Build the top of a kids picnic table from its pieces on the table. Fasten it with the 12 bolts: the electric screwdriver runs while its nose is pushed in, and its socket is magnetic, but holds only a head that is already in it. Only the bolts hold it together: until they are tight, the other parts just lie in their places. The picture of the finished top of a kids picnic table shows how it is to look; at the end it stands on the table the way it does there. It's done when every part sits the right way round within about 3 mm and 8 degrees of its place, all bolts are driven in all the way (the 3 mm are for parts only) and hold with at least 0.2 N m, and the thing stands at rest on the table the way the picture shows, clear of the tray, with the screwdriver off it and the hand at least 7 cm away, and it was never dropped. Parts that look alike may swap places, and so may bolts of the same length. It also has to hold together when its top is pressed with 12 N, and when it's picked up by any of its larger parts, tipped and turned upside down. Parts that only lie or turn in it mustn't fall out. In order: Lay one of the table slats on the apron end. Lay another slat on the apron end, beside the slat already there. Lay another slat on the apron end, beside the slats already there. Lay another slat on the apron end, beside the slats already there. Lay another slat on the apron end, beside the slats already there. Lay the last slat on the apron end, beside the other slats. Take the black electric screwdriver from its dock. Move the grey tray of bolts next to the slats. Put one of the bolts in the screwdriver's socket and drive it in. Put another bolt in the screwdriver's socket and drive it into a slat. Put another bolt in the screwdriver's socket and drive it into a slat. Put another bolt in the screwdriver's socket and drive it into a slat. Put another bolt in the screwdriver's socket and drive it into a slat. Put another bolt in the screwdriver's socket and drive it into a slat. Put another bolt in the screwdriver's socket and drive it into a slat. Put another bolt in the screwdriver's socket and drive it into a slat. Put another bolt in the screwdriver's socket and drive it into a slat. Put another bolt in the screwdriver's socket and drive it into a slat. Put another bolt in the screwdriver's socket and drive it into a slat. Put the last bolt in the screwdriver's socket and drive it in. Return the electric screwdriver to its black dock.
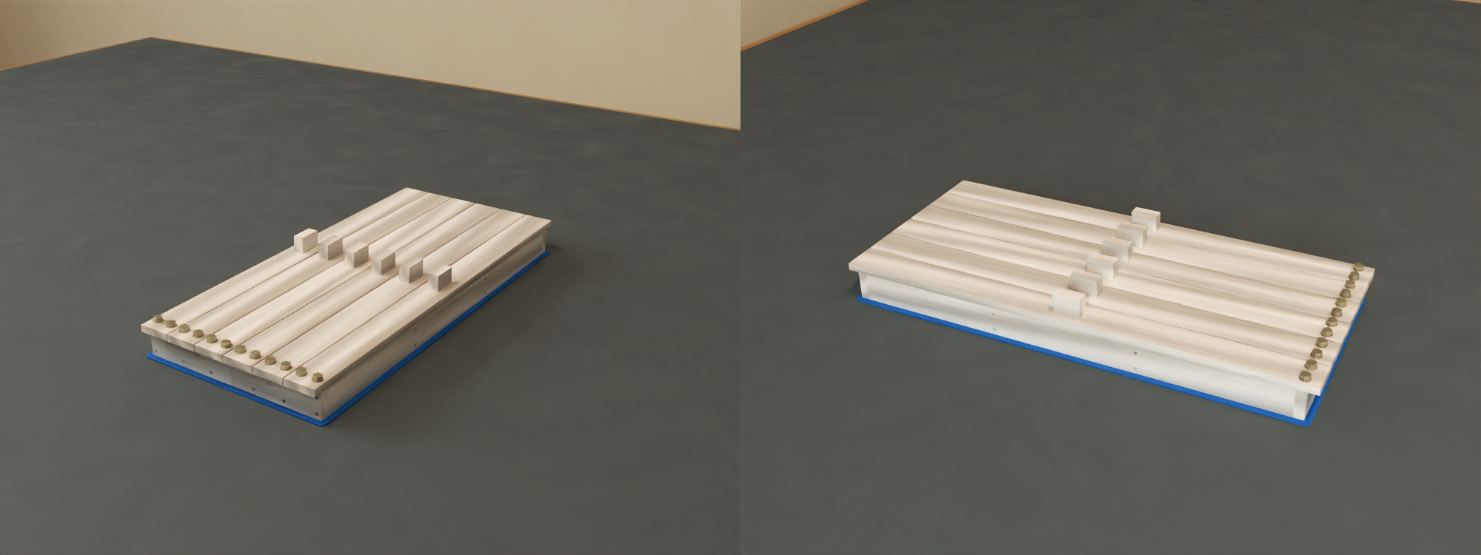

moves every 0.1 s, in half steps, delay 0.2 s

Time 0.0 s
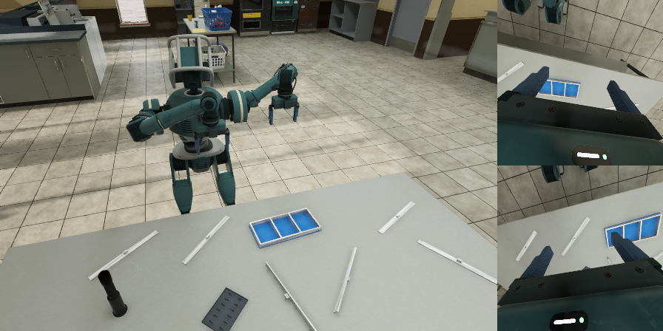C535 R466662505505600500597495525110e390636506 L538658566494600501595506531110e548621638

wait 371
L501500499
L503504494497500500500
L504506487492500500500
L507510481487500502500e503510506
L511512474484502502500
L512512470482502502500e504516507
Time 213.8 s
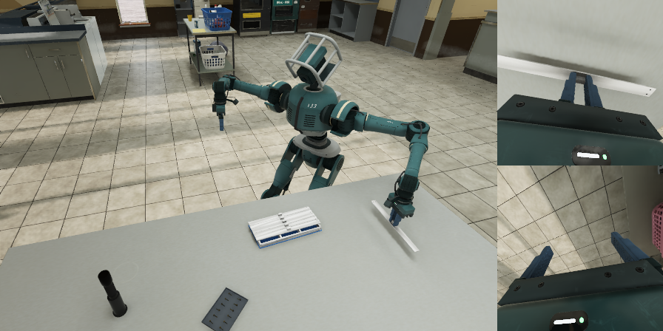C535 R454687612499600495508495400110e465652690 L652736478499600493478506597017e686658542

L401496491500538500500
L401498491500538503500
L402500493499536501500
L402500493500536500500
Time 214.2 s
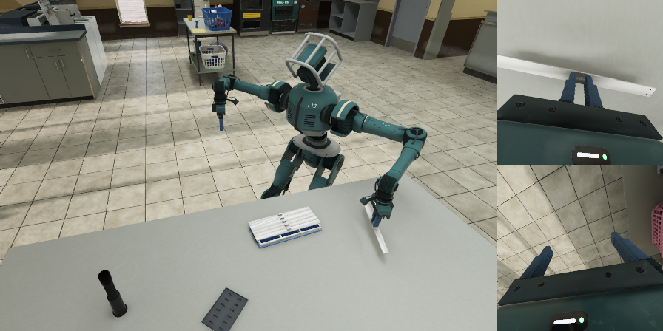C535 R454687612499600495508495400110e465652690 L631736476497600494506506600017e679660532

L398500494500538500500
L398500494500538500500e438506449
L399498493500536500500
L401498491499536501500
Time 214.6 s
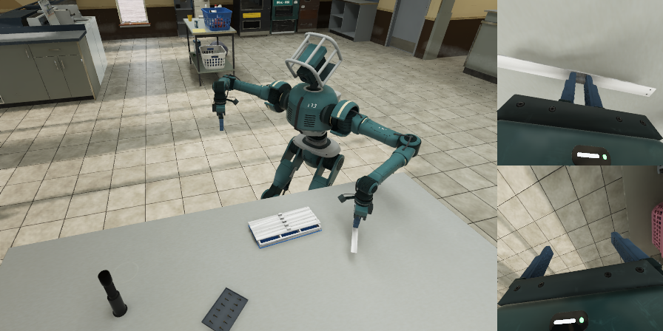C535 R454687611499600495508495400110e465652690 L610736475495600496532506594017e669663521

L401500494499538501500
L401498494500538500500e423506462
L401498494500536500500
L401498491500536500500
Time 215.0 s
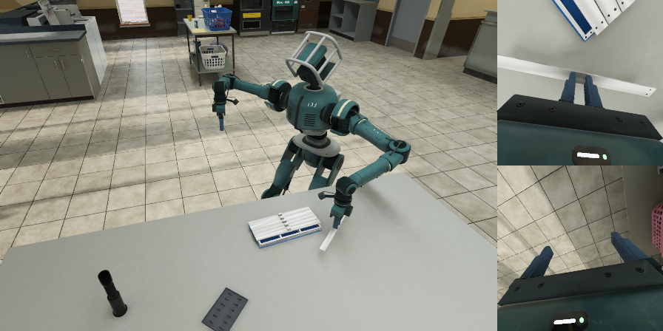C535 R454687612499600495508495400110e466651690 L589736473494600497557506582017e654665512

L401500491499538501500
L399498493499538501500
L399498493500536500500
L404498494500534500500
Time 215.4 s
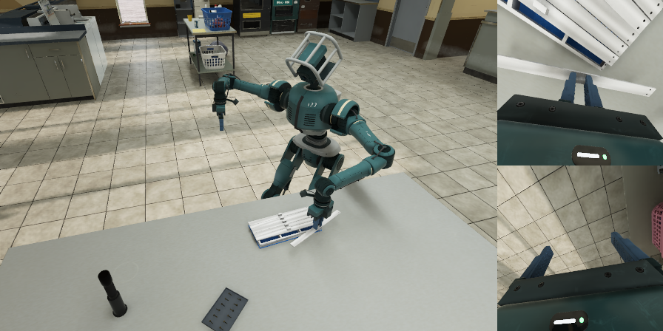C535 R454687612499600495508495400110e466651690 L568735472493600499577506563017e636667505

L415500494499532501500
L432498493499526501500
L455498496499518501500
L473500496499510501500
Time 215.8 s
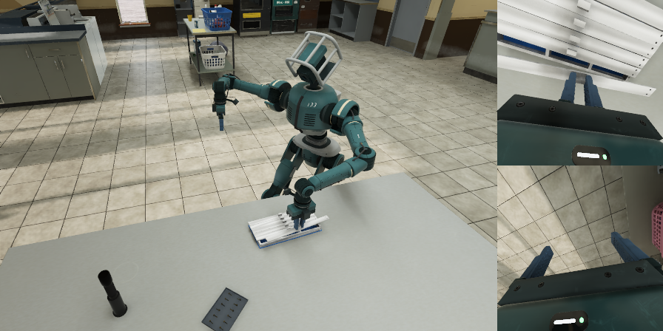C535 R454687612499600495508495400110e465651690 L549735470493600501590506543017e616668504

hold
hold
hold
hold
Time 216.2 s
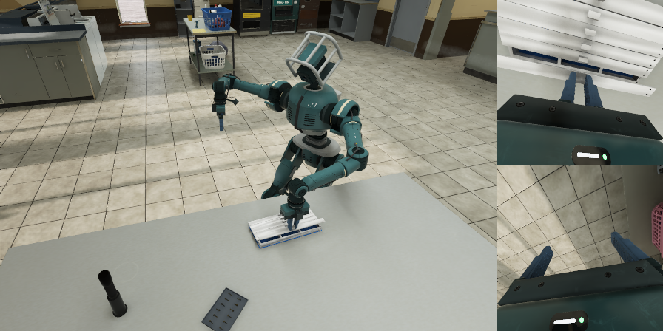C535 R454687612499600495508495400110e466651690 L544735470493600501593506537017e609669504

hold
L500500500501500499500
hold
hold
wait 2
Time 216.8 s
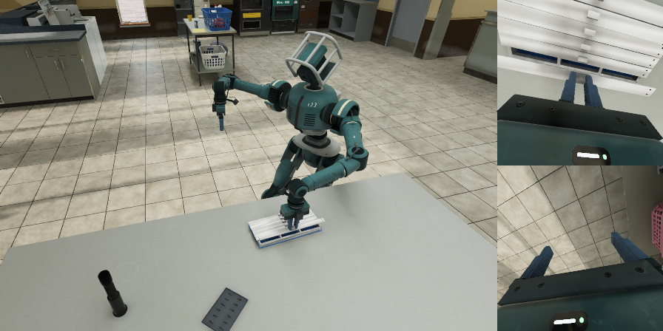C535 R454687612499600495508495400110e466651690 L544735470493600501593506537017e609669504

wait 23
L499502501
L499510501
L499520501
L499530501
L499530501
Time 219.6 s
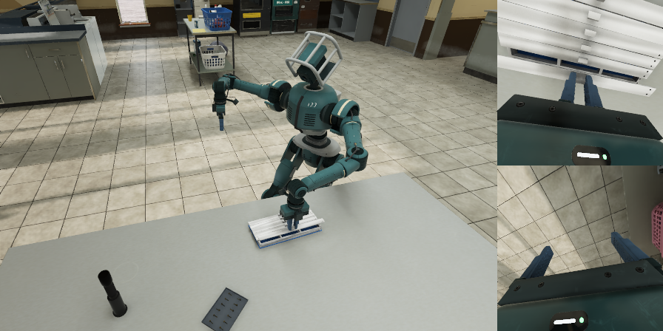C535 R454687612499600495508495400110e466651690 L544737470493600501593506537017e609669505

L497522500
L497512500
hold
hold
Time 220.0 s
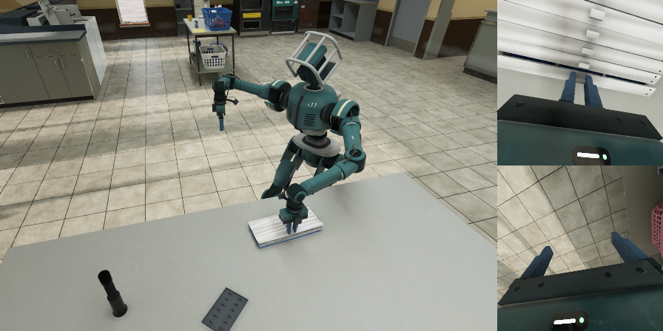C535 R454687612499600495508495400110e466651690 L543742470493600501593506537017e608672505

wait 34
L500502500
L500506500
L500508503
L500508503497500500500
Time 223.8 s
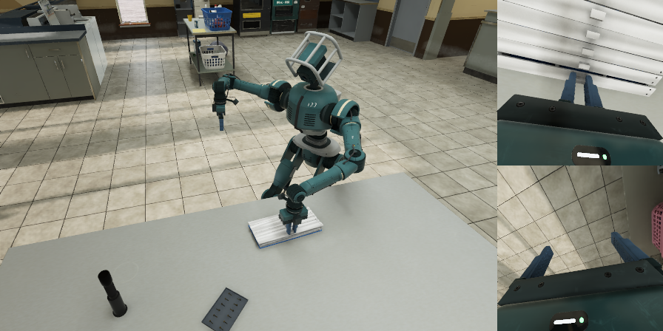C535 R454687612499600495508495400110e466651690 L543742470493600501593506537017e607672505

L500506503
L500504503
hold
L500502500
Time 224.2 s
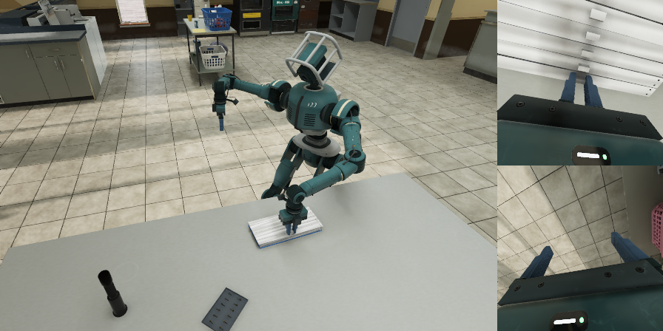C535 R454687612499600495508495400110e466651690 L543744470493600500593506537017e608673505

L500502500500500500515
L500502500500500500510
hold
hold
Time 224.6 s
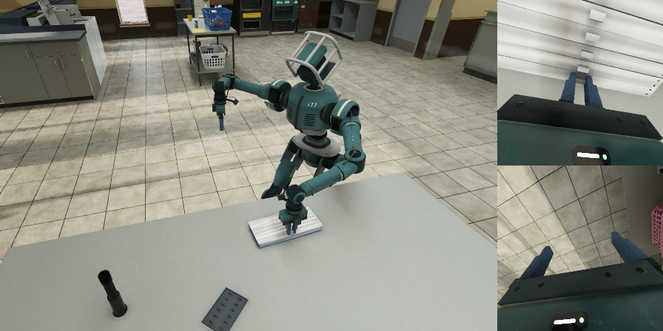C535 R454687612499600495508495400110e466651690 L543744471494600500593506537020e608673505

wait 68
L500496500
L500492500
L500482500
L500472500
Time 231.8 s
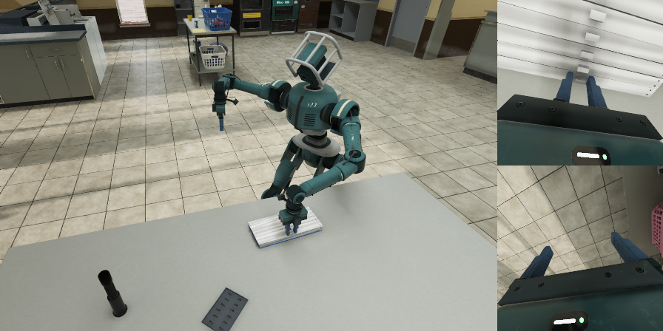C535 R454687612499600495508495400110e466651690 L543744471494600500593506537027e608673505

L504462496500498500500
L515456490500496500537
L531448482500492500500e528470494
L547442476500488500500
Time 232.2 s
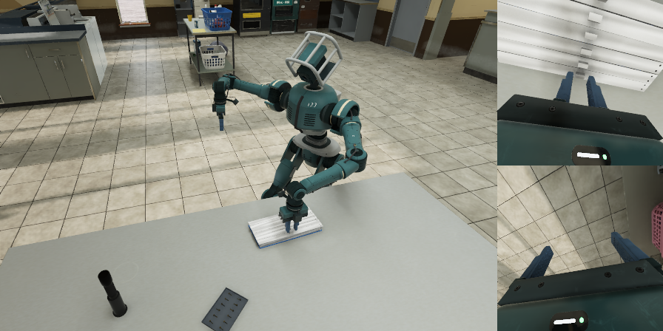C535 R454687612499600495508495400110e466651690 L544739470494600500593506537027e609670505

L561438467501484501500
L568436463503482500500
L571436460501482499500
L571436463500482500500
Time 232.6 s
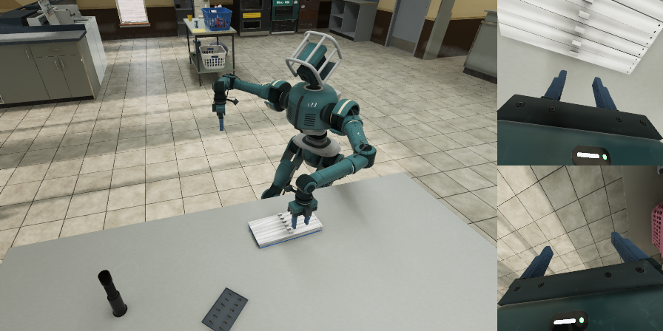C535 R454687612499600495508495400110e465651690 L553727465493600499589507545054e617664503

L571438463500480500500
L571438463500480500500
L571436460500480500500
L571436460500482500500
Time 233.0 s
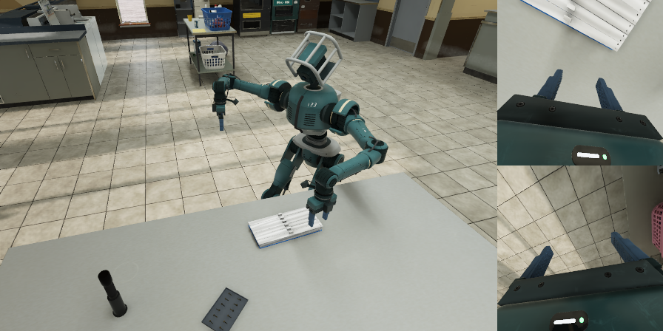C535 R454687612499600495508495400110e465651690 L568713457493600499582506557064e627659504

L567442464501482499500
L559450470500484497500
L546462478499488499500
L529476486500494500500
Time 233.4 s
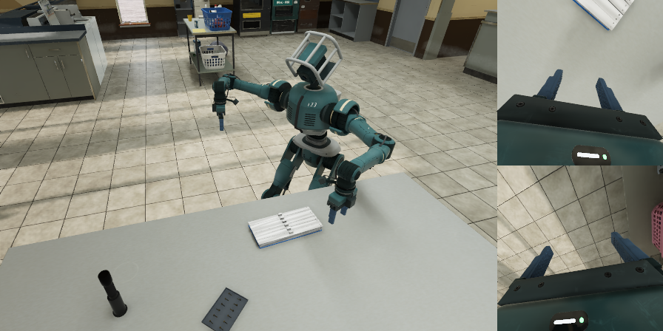C535 R454687612499600495508495400110e466651690 L583700450493600499573506568064e632655505

L513488493
L503496497
hold
L500500500
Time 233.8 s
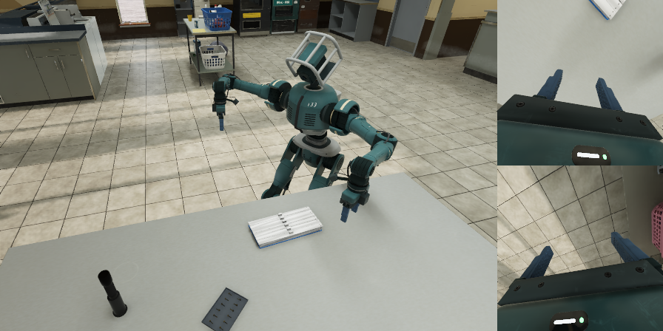C535 R454687612499600495508495400110e466651690 L590694446493600498569506572064e633652505

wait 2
B503499500
B507496500
B512493500
B517490500
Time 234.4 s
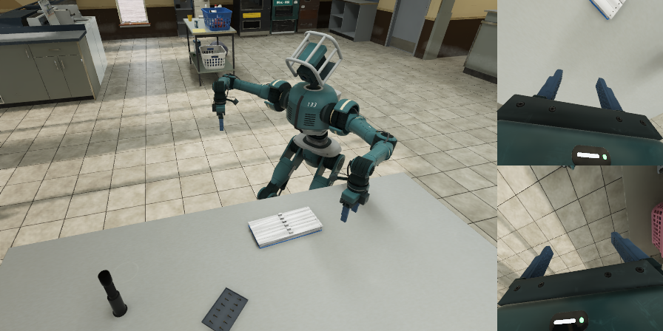C535 R454687611499600495508495400110e465651690 L589694446493600498569506572064e633652505

B522487500
B526485500
B531482500
B535480500
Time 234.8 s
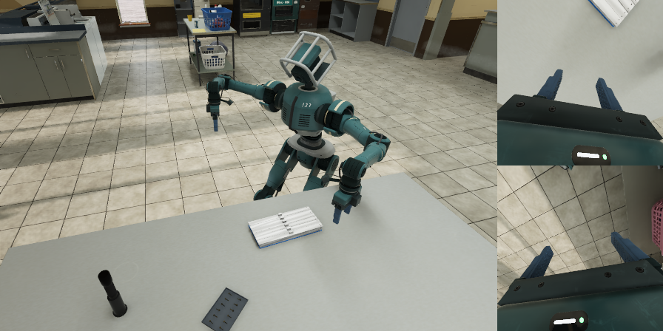C535 R445687609499600495508495400110e458651688 L580694443493600498569506572064e625652503

B540477500
B543475500
B547473501
B550472501
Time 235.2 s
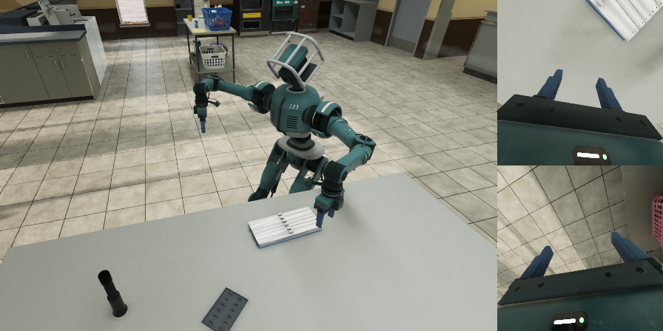C535 R428687604499600495508495400110e442651683 L563694438493600498570506572064e609652498

B553470500
B556467500
B559466500
B562465500
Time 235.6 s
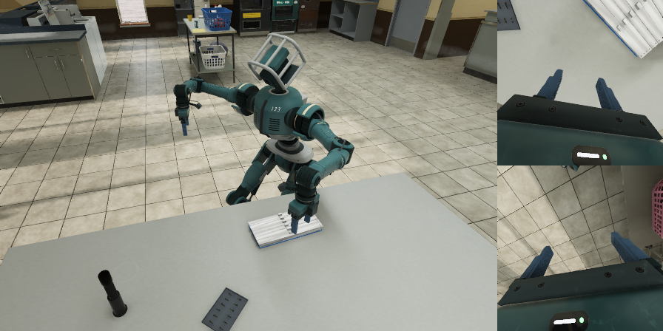C535 R404687597499600495508495400110e418651676 L540694431493600498569506572064e586652491

B563464500
B564463500
B565463500
B566462501
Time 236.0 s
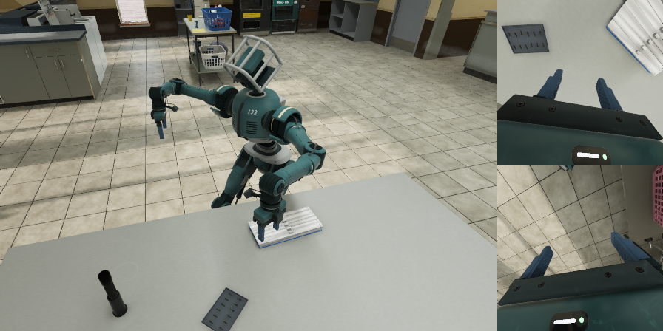C535 R375687588499600495508495400110e390651668 L511694423493600498569506572064e558652483

B566462501
B566462500
B566462500
B565463500
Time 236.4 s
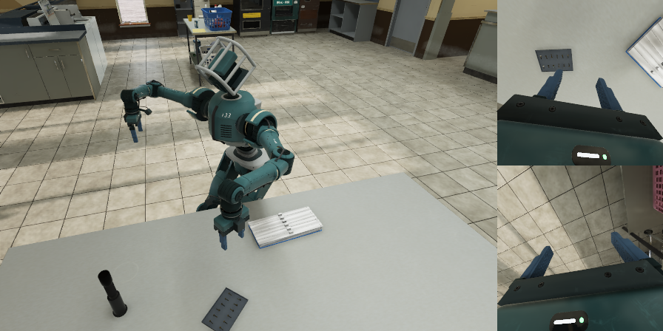C535 R344687579499600495508495400110e359651659 L480694414493600498569506572064e527652474

B563464500
B561465500
B560466501
B558467501
